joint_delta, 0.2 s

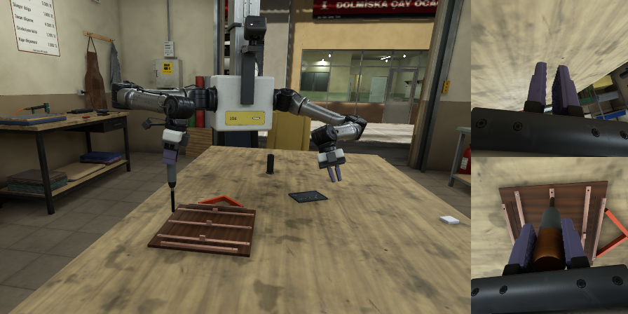R joints 96 60 -99 101 86 -95 -33, 510 -389 999, -6 -19 -98, -96 28 0, 30. L joints 66 44 -77 109 44 -82 35, 570 214 910, 50 8 -86, 39 87 31, 12. Torso joints 316. Base. Camera 1402 -413 1235, -93 26 -25, 26 96 2

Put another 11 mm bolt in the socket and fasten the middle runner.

R501500500501499499501470 L441517535536498447695500 B500500500
